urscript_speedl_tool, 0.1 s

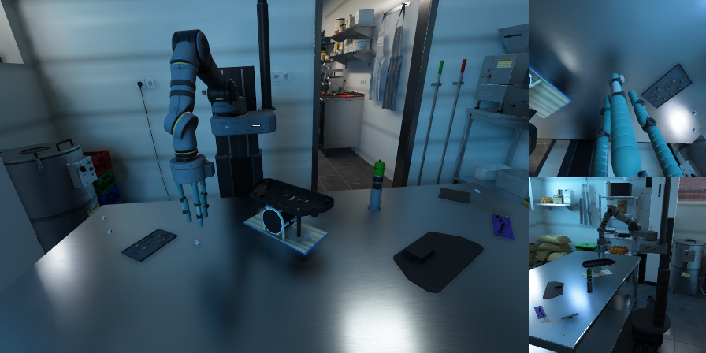R -230 409 694, 0 100 1, -56 1 -83, 44. Base. Camera 512, -2 37 93, 100 5 0

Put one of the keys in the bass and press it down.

speedl(in_tool([-0.036, 0.026, 0.112, 0.00, 0.01, -0.34]), a=5)
rq_move(167)
set_base([0.000, 0.000, 0.00])
